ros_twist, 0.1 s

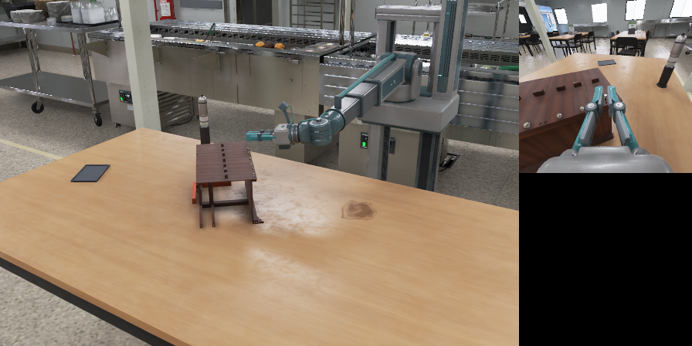R 814 -222 188, 32 -94 -12, -95 -33 0, 7. Base. Camera 2147 689 763, -76 -51 -40, -54 84 -3

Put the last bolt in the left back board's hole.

twist: {linear: {x: 0.002, y: -0.003, z: -0.001}, angular: {x: 0.00, y: 0.00, z: 0.00}}
gripper: {position: 0.007}
cmd_vel: {linear: {x: 0.000, y: 0.000}, angular: {z: 0.00}}
